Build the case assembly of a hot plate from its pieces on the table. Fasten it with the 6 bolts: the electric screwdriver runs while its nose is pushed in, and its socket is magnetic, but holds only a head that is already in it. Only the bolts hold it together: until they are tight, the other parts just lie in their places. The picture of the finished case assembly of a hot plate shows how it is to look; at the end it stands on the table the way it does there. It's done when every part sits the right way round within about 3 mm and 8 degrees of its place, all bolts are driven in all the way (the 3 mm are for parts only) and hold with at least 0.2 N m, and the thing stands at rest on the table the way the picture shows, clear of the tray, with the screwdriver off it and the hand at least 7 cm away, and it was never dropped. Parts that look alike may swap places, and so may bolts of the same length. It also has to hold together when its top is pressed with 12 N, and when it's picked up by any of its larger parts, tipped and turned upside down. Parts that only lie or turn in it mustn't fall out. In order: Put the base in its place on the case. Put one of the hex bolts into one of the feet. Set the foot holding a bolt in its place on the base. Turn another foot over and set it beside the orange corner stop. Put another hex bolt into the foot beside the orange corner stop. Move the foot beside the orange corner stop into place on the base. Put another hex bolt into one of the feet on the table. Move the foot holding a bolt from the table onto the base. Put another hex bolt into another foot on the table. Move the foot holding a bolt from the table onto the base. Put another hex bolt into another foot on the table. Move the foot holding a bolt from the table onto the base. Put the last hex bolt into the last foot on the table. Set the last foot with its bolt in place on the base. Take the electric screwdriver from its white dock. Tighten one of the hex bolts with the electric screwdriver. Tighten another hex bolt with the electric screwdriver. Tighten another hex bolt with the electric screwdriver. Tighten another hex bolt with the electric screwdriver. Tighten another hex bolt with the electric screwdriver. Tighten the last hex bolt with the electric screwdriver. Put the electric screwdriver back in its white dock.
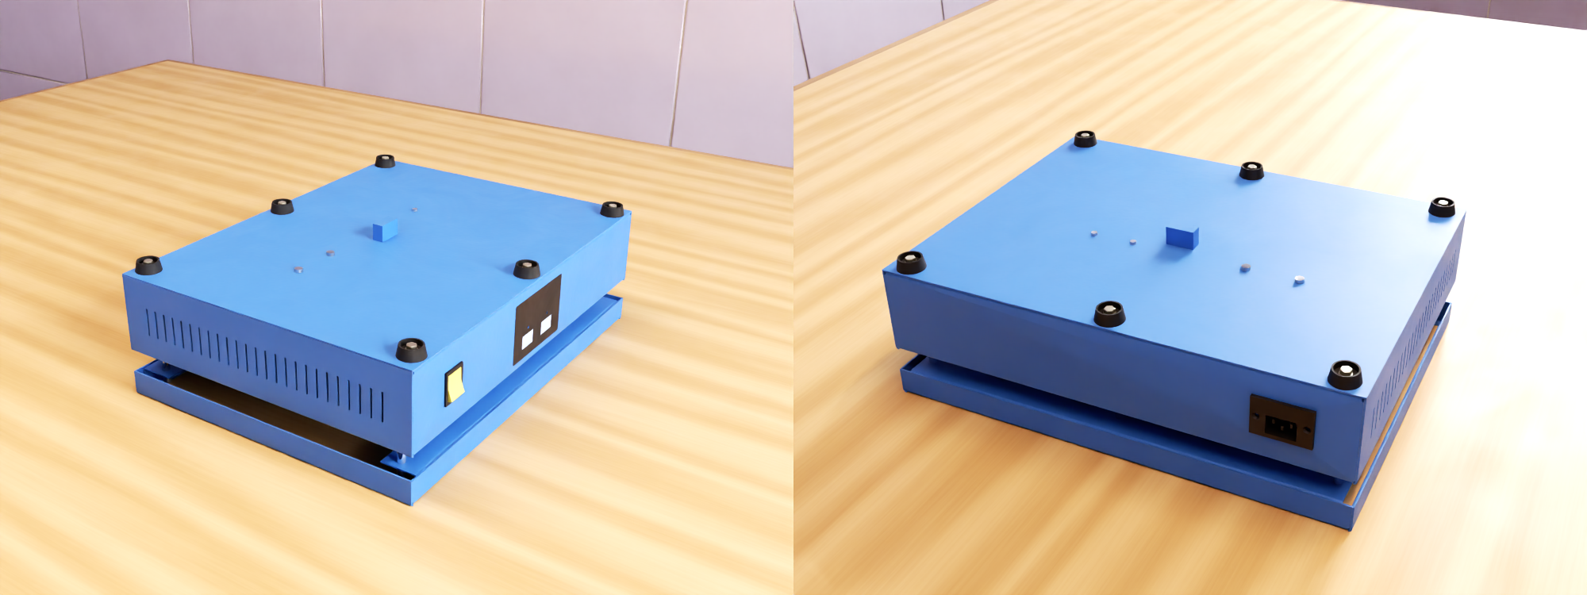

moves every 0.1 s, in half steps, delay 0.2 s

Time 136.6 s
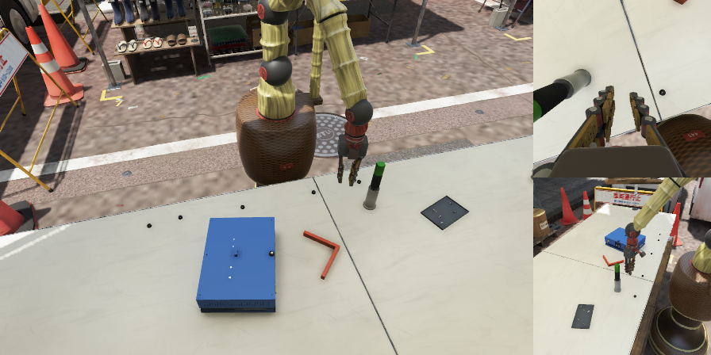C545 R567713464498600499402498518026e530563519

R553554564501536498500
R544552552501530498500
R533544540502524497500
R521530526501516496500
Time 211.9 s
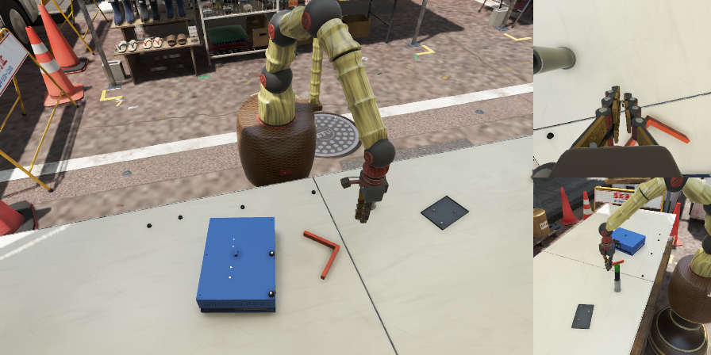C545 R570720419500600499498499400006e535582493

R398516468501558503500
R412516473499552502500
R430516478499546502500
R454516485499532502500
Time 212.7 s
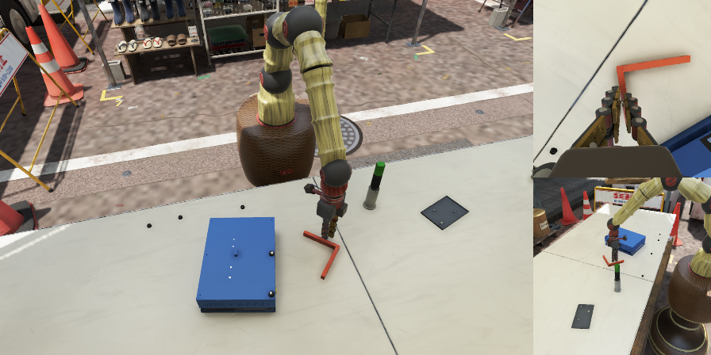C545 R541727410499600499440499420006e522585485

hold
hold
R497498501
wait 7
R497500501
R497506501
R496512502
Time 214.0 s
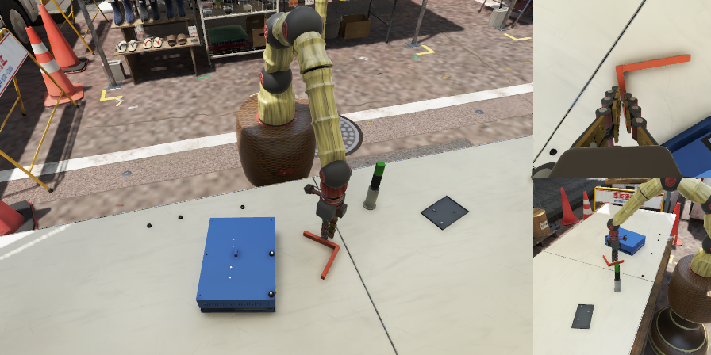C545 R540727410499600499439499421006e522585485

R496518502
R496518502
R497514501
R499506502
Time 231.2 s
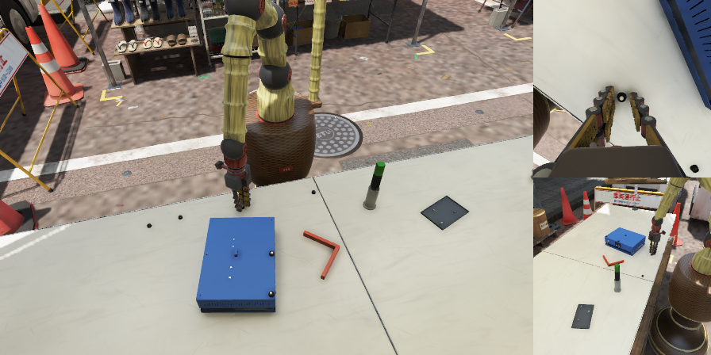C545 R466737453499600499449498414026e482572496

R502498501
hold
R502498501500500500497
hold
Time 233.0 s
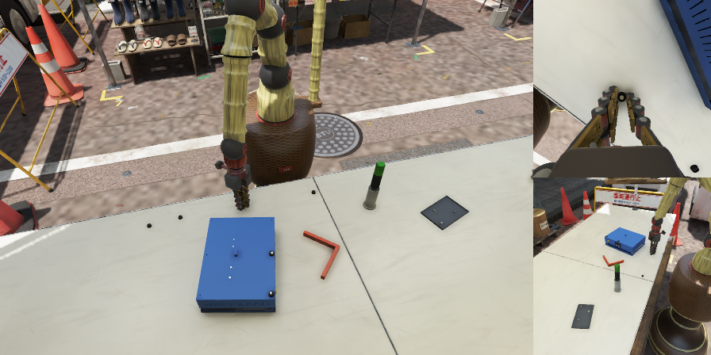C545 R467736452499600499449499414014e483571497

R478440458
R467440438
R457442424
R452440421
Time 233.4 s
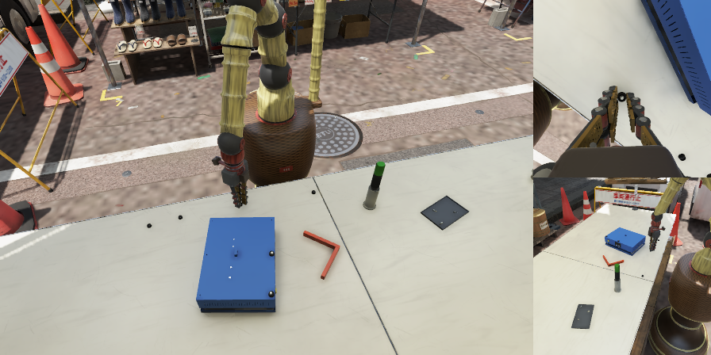C545 R464726447499600498449498414014e483567500

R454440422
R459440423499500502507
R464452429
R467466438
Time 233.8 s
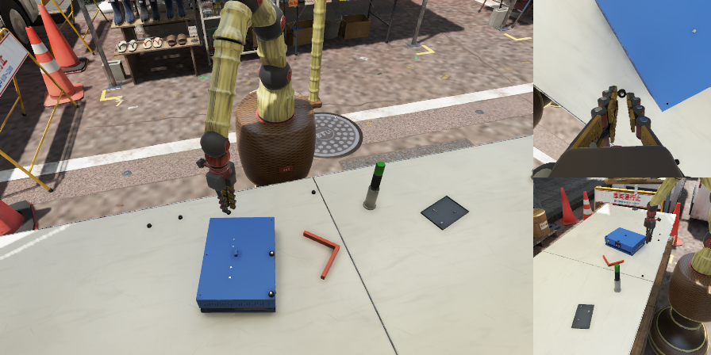C545 R454715431500600499449499414015e480567497

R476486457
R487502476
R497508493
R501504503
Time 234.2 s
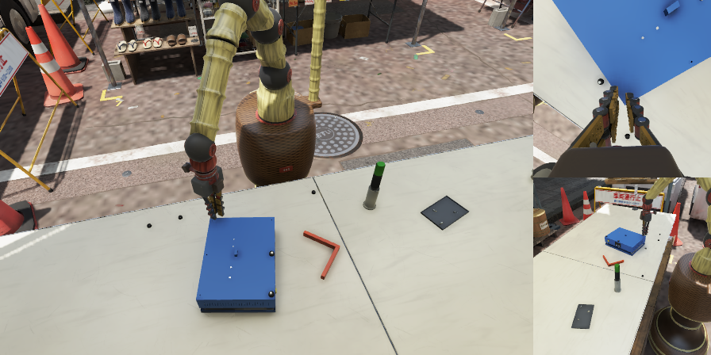C545 R448710420499600499449499414012e478570493

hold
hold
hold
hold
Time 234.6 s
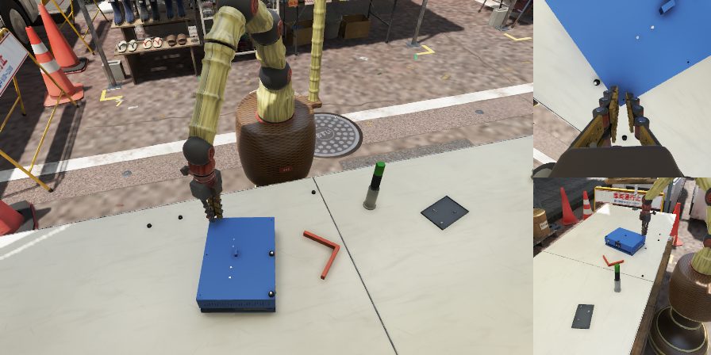C545 R447711419499600499449498414012e478570492

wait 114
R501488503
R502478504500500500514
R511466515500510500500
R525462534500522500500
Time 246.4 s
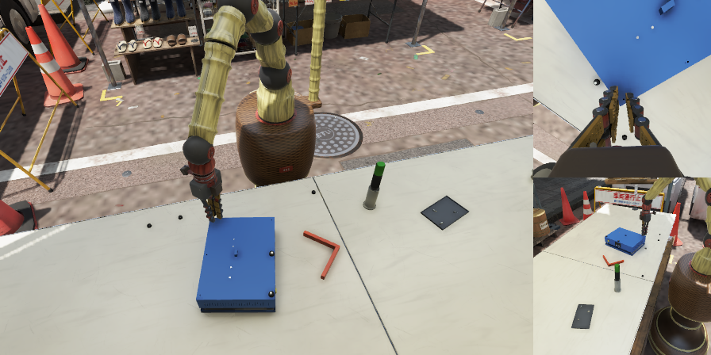C545 R447710419499600499449498414012e478570493

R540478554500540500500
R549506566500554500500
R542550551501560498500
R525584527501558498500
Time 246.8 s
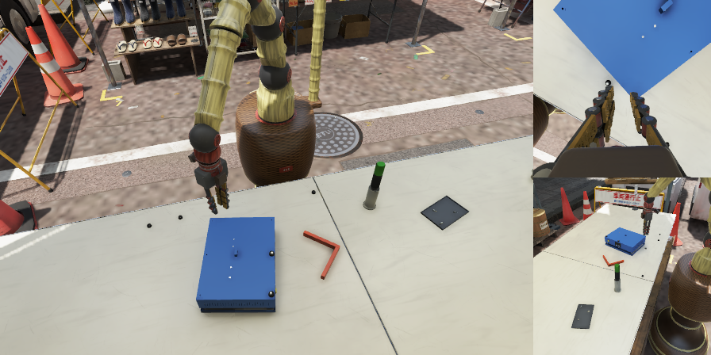C545 R453706427499600498433498425026e481565499

R509596508503550499500
R499584504502542501500
R496554502500530500500
R498532506498518499500
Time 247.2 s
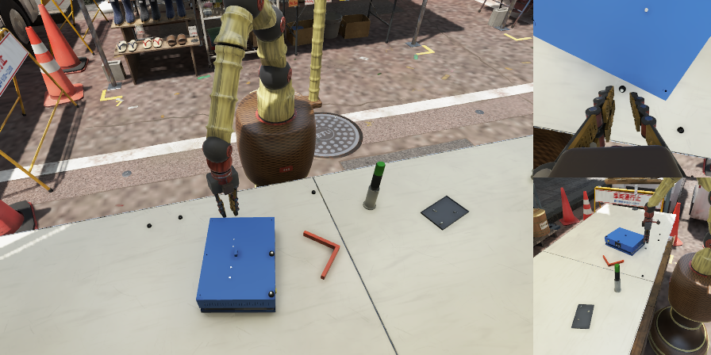C545 R457722432499600500410499455026e481569495

R501510503497508501500
hold
hold
R502498501500500500500
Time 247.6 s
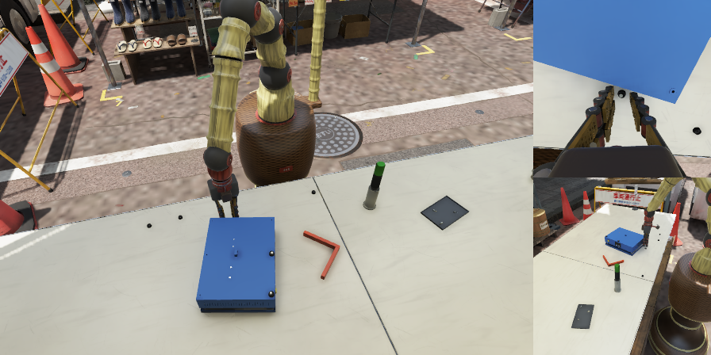C545 R457729432499600500406499467026e479574491

hold
hold
hold
hold
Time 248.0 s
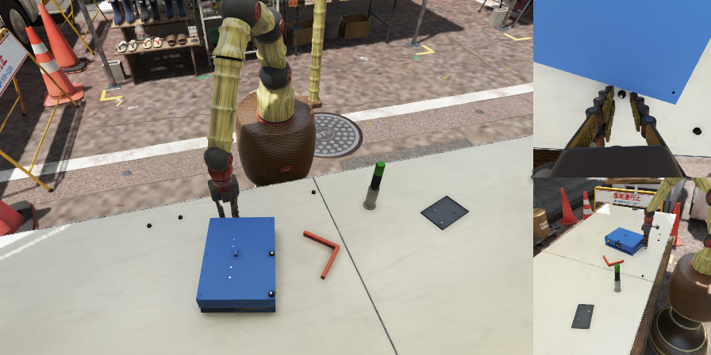C545 R457729432499600500406499467026e480574491

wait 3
R501500506
R500508507
R499518512
R499524512
R500524507
R501522503
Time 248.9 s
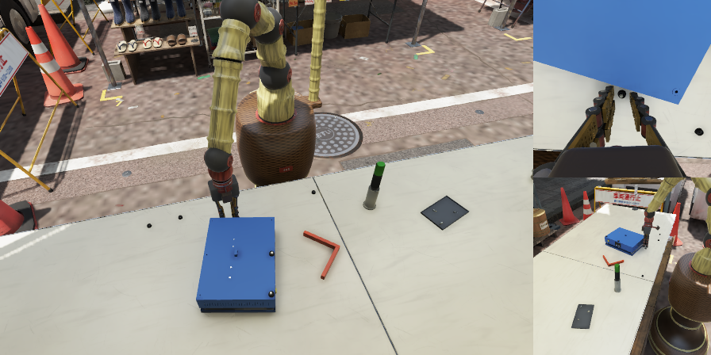C545 R456731433499600500406499467026e479576489

R499516502
R501512503
hold
hold
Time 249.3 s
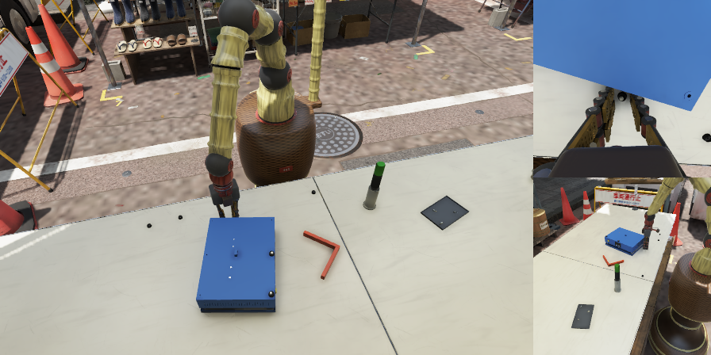C545 R456736434499600500406499467026e478578487

R502498501
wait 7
R502498501500500500486
hold
hold
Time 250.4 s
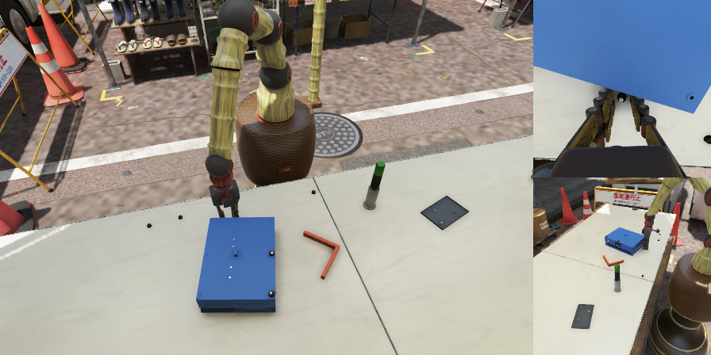C545 R456737434499600500406499466026e478579487

hold
R501498503
hold
hold
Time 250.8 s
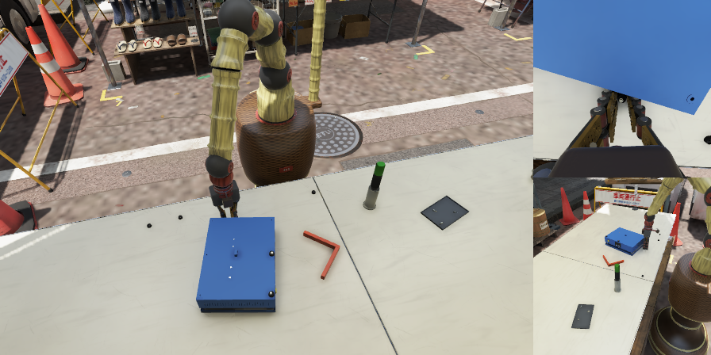C545 R456737433499600500406499466015e478579487

hold
hold
hold
hold
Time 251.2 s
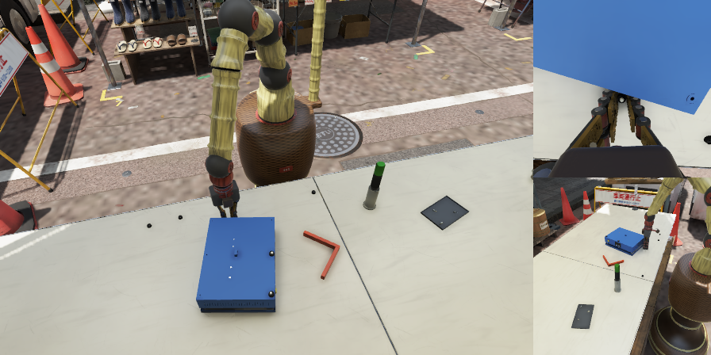C545 R456737434499600500406499466014e478579487

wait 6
R501490503
R501482503
R498464499
R496446495
R488428482
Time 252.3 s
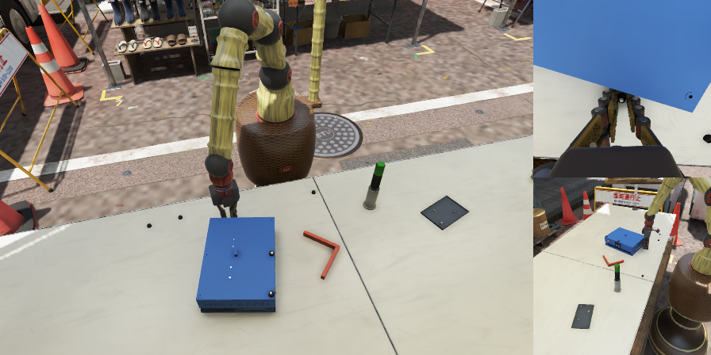C545 R456735434499600500406499466014e478577488

R480422472
R470418460
R467420453
R468432451
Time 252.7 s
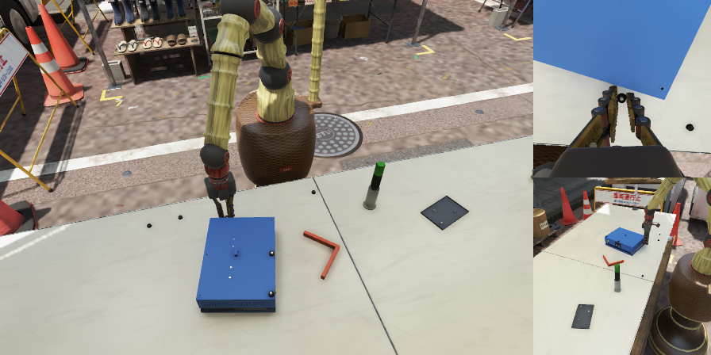C545 R454723431499600500406499466014e479572493

R468444444
R479476466
R490502486
R499508497
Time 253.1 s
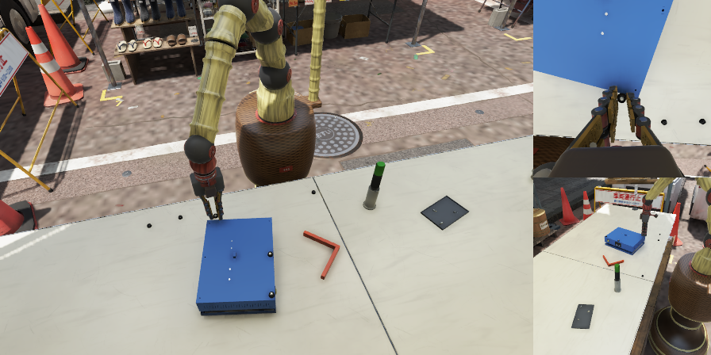C545 R447710421499600501406499466014e478570493

hold
hold
R501496503
hold
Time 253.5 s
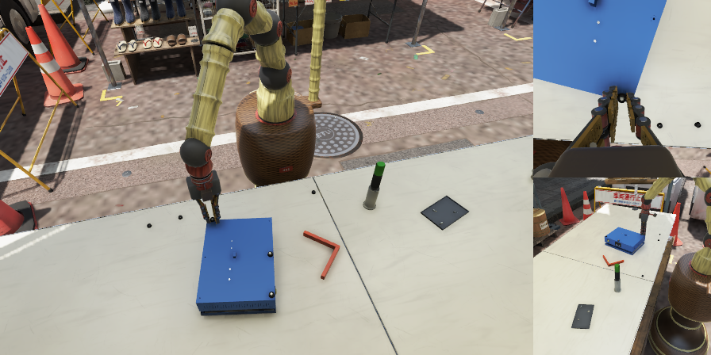C545 R446711419499600500406499467014e477572491

hold
hold
hold
hold
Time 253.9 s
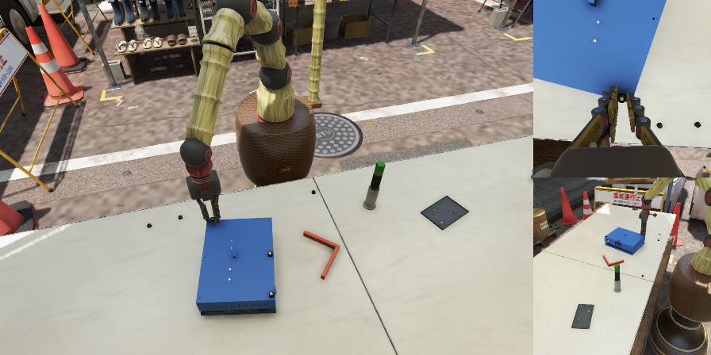C545 R445711419499600500406499467014e477572491

hold
hold
hold
hold
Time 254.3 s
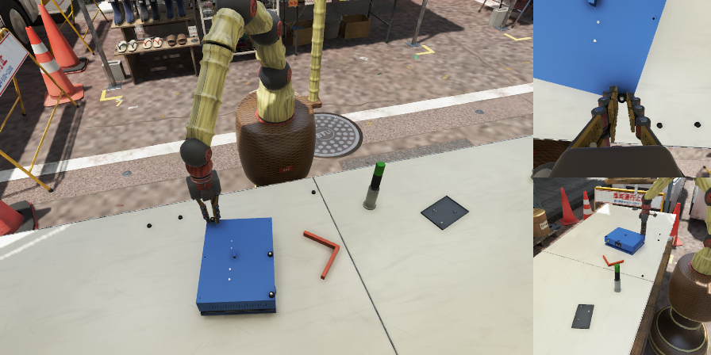C545 R445711419499600500406499467014e477572491

hold
hold
hold
hold
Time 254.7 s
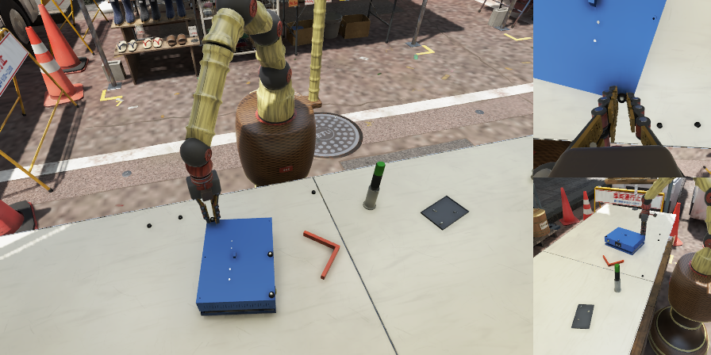C545 R445711419499600500406499467014e477572491

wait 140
R499498502
R495498497
R490498493
R488496489
R490496490497500501500
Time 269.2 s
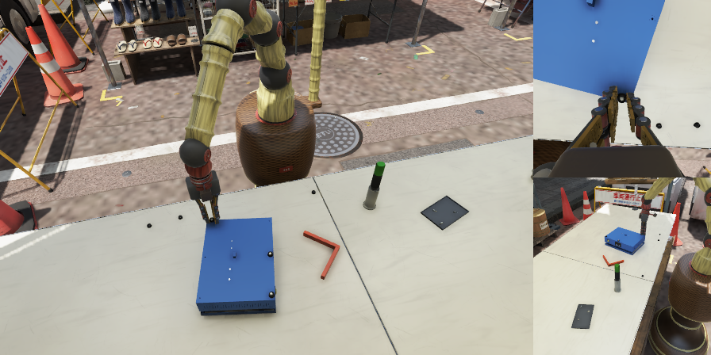C545 R445711418499600500406499466014e477572491

hold
hold
hold
hold
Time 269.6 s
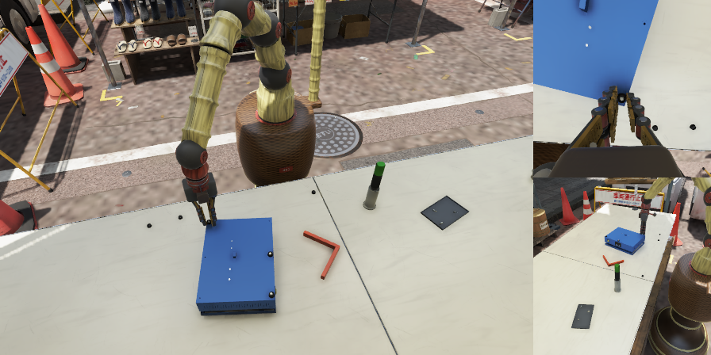C545 R443711416499600499406499467014e476573490

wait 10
R501498503
R498500506
R499502509
R499504512
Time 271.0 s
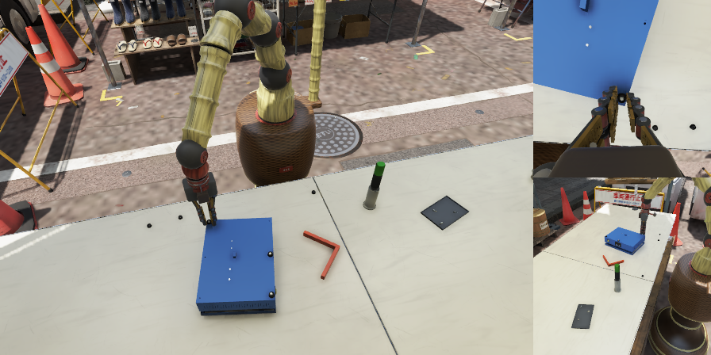C545 R443712416499600499406498466014e475573490

R499504512
R500504507
R499502504500500500500
R501502503
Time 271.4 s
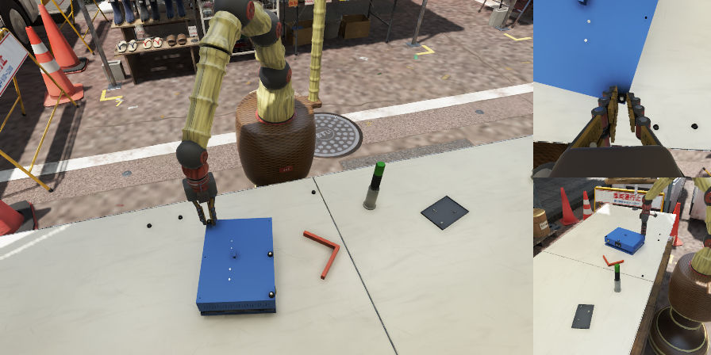C545 R442713418499600499406498467014e475573491

R501502503
R502500501
R503500499
R503498502
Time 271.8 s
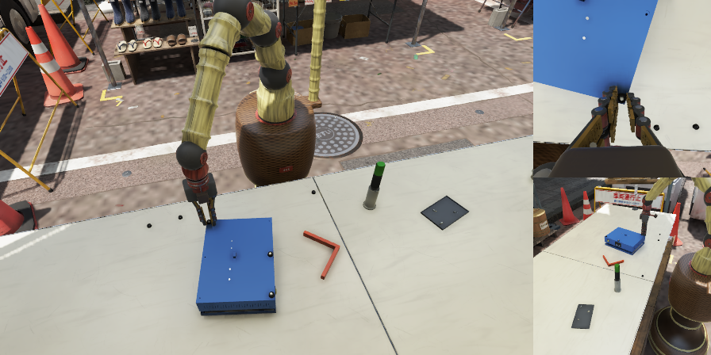C545 R442714418499600499406499467014e475573490

hold
R501496506
R499498504
R498498503
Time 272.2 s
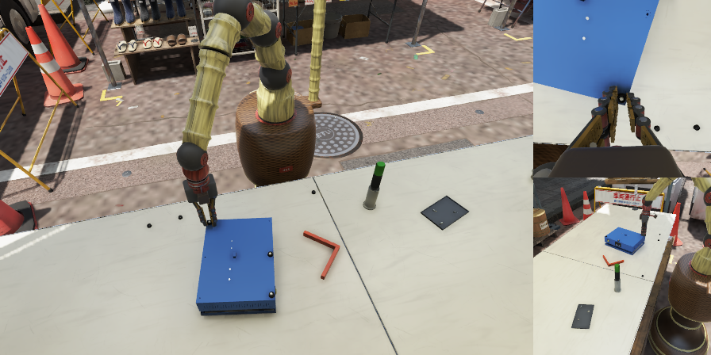C545 R442715418499600499406499467014e475574490

hold
R500496500
hold
R503498499
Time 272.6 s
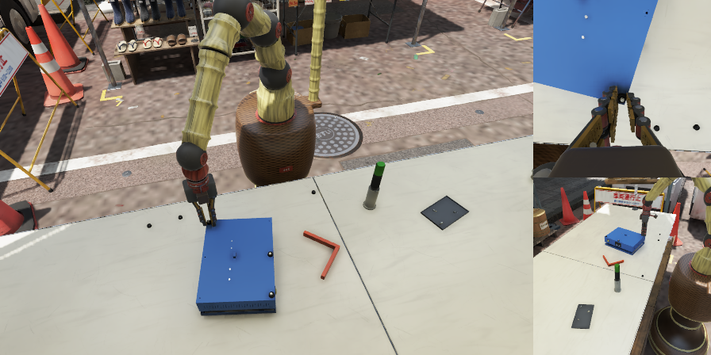C545 R442715418499600499406499466014e474574490

R504498501
R503500502
hold
hold
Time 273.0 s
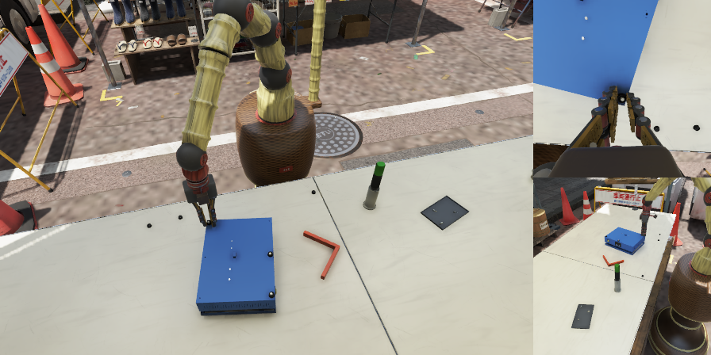C545 R442715418499600499406499467014e475574490

hold
hold
hold
hold
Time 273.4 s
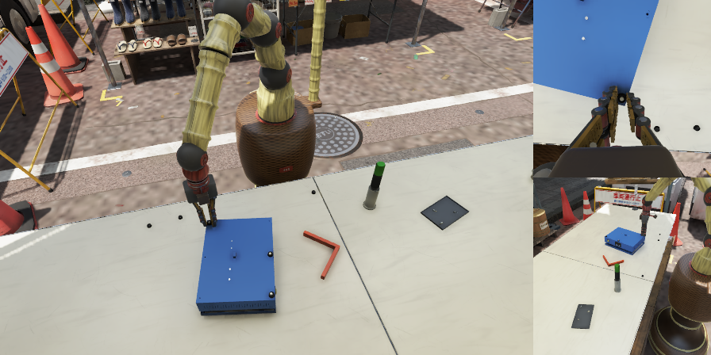C545 R442715418499600499406499467014e475574490

hold
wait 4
R502500504500500500510
R502498504
R501498506
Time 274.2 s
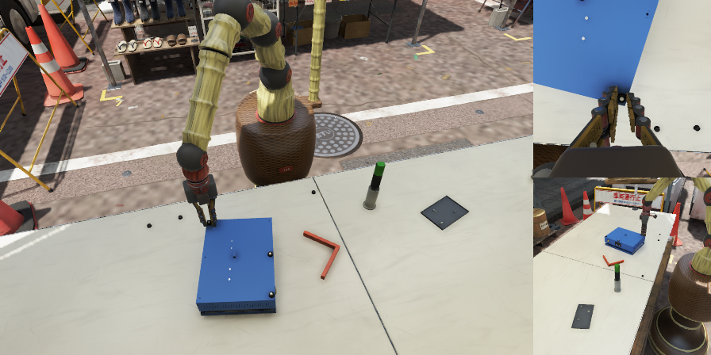C545 R442715418499600499406499467014e475574490

hold
hold
R502498504
hold
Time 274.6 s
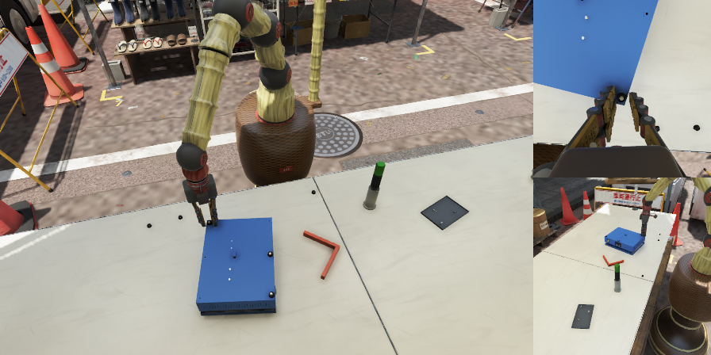C545 R442715418499600499406499467024e475574490

hold
hold
hold
hold
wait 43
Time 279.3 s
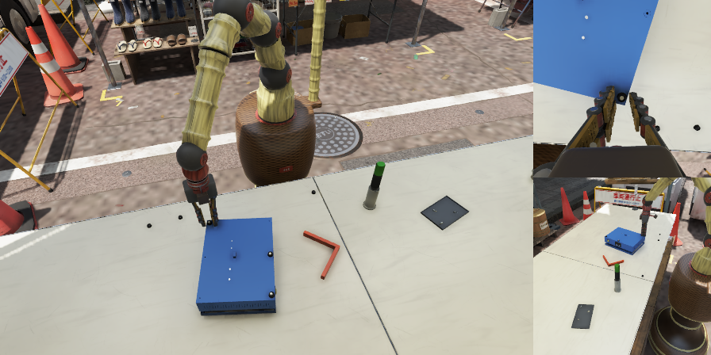C545 R442715418499600499406499467024e475574490

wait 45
R501494503
R502484504
R512472501500504500486
R532462496499510502500
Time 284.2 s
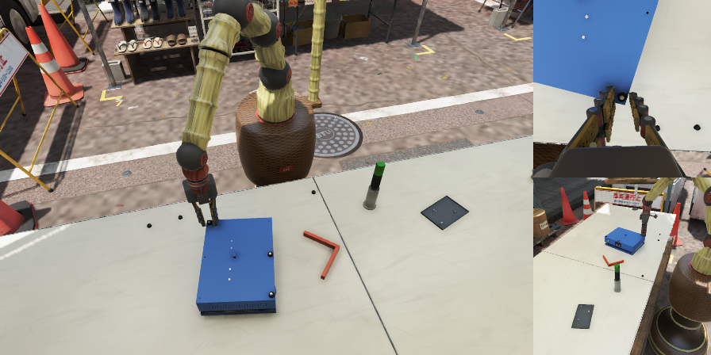C545 R442715419499600500406499467024e475574490

R558464494499518502500
R583474492500526500500
R600484489501532498500
R606490488501534498500
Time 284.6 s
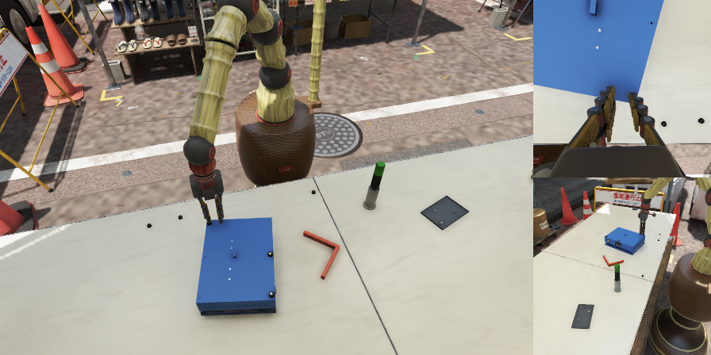C545 R450709417498600499403498475019e479570492

R606490491500534500500
R605488492498534499500
R605490492499534497500
R603490491499534497500
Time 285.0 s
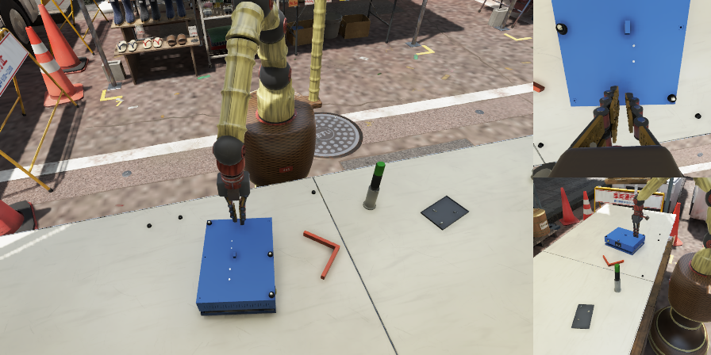C545 R474707414498600500400498501011e491568493

R603492491501534498500
R605490492500532500500
R605490492498532499500
R605488492499534497500
